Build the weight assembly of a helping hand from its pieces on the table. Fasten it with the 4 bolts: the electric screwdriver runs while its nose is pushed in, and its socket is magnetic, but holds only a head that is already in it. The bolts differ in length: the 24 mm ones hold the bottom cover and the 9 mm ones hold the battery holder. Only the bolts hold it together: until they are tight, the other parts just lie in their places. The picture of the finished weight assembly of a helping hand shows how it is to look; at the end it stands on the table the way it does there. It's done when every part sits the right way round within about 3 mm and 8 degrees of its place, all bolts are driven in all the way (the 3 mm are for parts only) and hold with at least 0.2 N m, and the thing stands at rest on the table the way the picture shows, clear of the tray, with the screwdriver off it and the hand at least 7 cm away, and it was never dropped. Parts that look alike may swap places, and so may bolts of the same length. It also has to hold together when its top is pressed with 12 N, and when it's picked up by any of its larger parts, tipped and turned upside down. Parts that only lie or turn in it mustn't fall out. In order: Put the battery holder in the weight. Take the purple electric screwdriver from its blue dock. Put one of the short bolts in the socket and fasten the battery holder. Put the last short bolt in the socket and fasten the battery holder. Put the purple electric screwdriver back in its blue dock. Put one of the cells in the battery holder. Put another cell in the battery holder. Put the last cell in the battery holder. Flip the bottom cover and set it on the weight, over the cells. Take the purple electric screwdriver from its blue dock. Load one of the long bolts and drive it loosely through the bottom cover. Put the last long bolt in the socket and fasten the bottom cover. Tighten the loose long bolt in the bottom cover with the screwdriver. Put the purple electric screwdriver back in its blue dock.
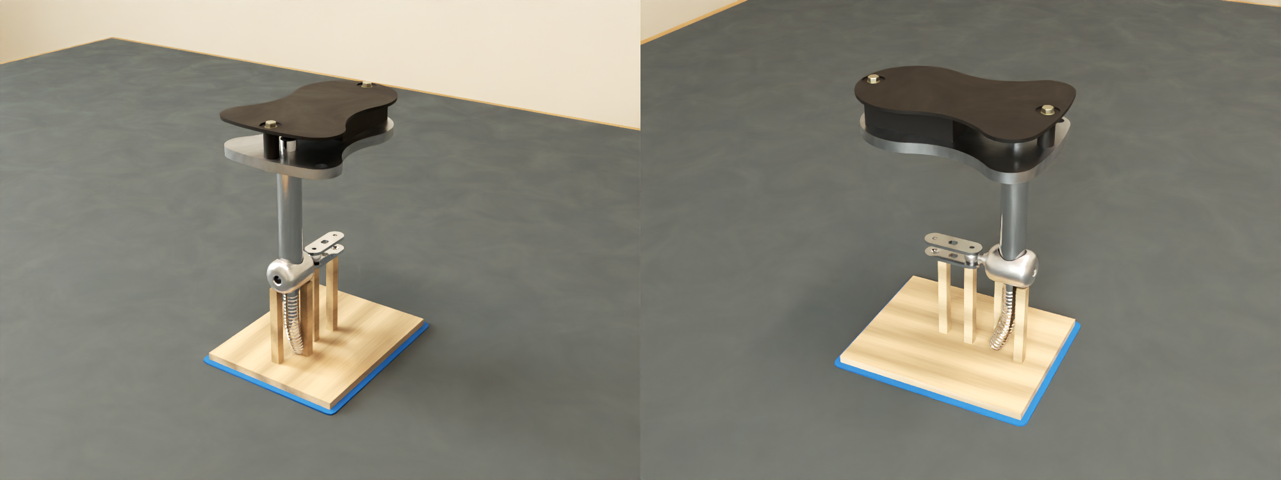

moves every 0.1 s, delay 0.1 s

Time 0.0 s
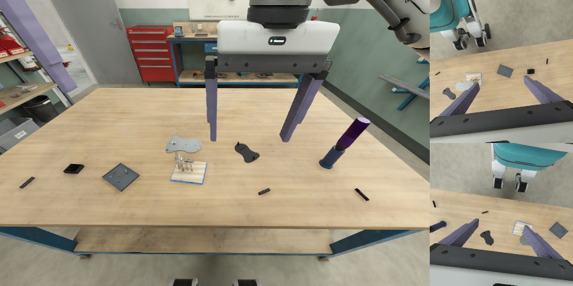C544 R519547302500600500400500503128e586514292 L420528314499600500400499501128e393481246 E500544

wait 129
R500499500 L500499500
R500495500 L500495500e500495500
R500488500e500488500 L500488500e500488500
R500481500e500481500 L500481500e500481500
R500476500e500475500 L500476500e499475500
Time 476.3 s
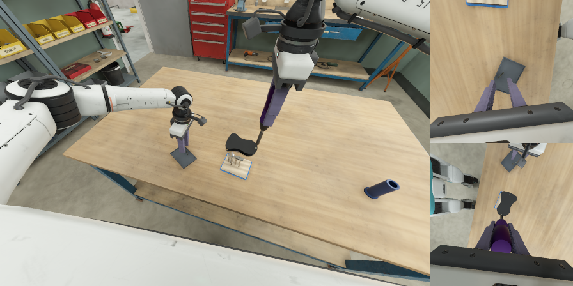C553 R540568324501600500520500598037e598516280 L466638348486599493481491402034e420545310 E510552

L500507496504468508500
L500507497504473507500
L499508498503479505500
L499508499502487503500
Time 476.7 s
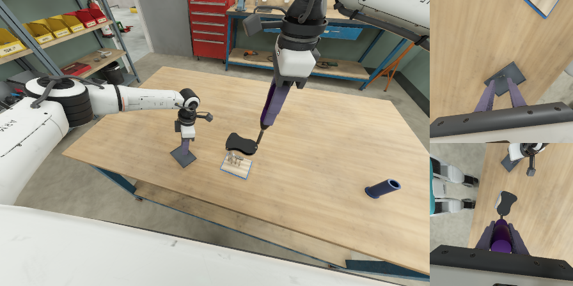C553 R540567324501600500520500598037e598516279 L466640346479597490529496404034e426545311 E510552

L500508499501494502500
L500507500
L500506500
L500504500
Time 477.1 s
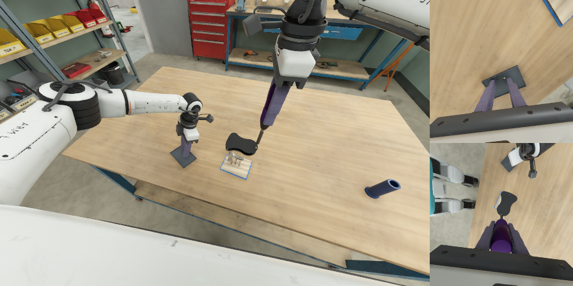C553 R540567324501600500520500598037e598516279 L466643346477597488541499409034e428548311 E510552

L500503500
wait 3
L500501500500500500495
hold
hold
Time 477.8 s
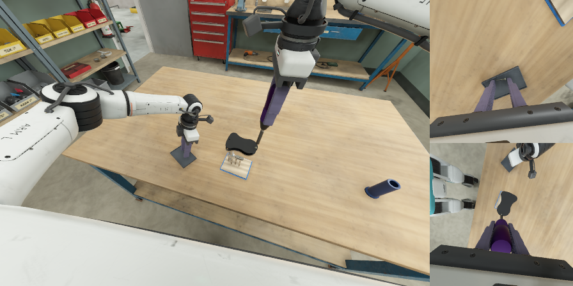C553 R540568324501600500520500598037e598516280 L466644346477597488541499409034e429548311 E510552

hold
L500501500500500500495
hold
L500501500500500499495
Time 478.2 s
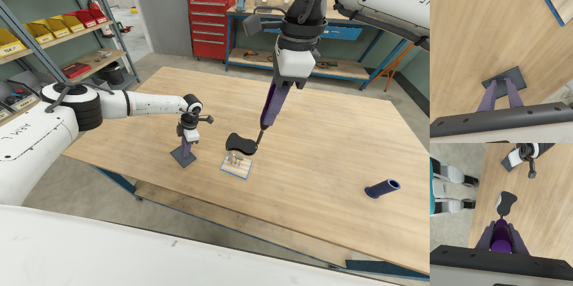C553 R540567324501600500520500598037e598516280 L466644346477597488541499409027e429548311 E510552

hold
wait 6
L500500500
L500497500
L498494499
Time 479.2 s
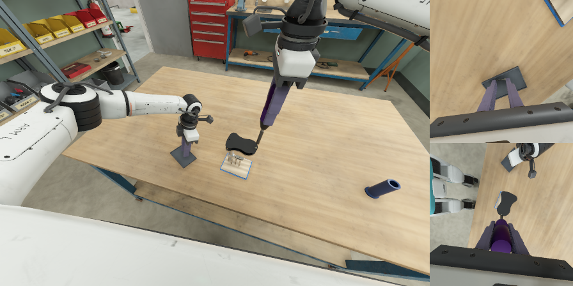C553 R540567324501600500520500598037e598516280 L466644346477597489541499409026e428548311 E510552

L496492497
L495495495
L495499495
L496503496
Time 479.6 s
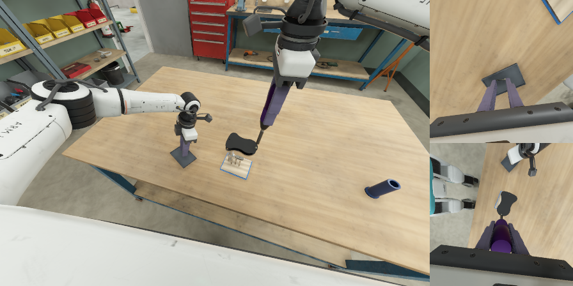C553 R540567324501600500520500598037e598516280 L465642345478597489541499409026e425546311 E510552

L498506498
L499506499
L500504500
L501502500
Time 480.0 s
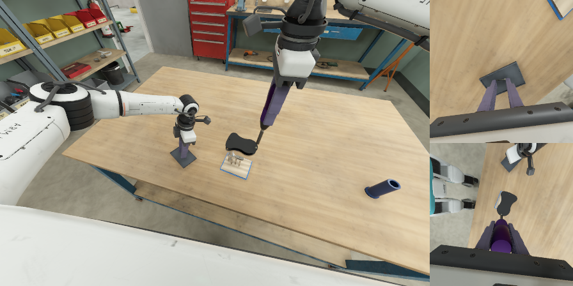C553 R540567324501600500520500598037e598516279 L464644344477597488541499409026e425547311 E510552

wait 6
L500500500500500500514
L500500500500500500508
hold
hold
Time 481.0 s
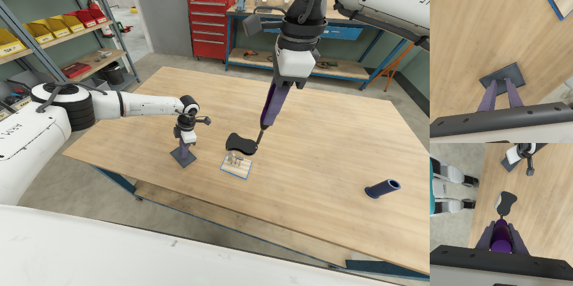C553 R540567324501600500520500598037e598516279 L464644344477597489541499409026e425548311 E510552

hold
hold
hold
L499498500
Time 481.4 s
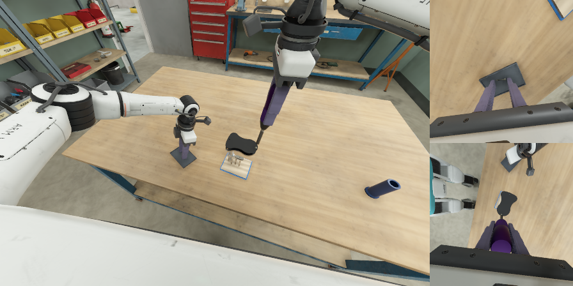C553 R540567324501600500520500598037e598516279 L464644344477597489541499409034e425548311 E510552

L499495500
L500493500
L500493500
L500495500
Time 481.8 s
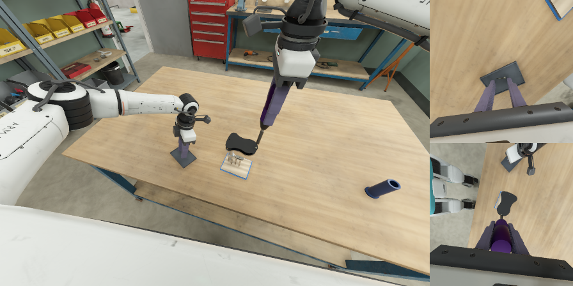C553 R540567324501600500520500598037e598516279 L464642344477597489541499409034e424547311 E510552

L500497500
L500498500
hold
hold
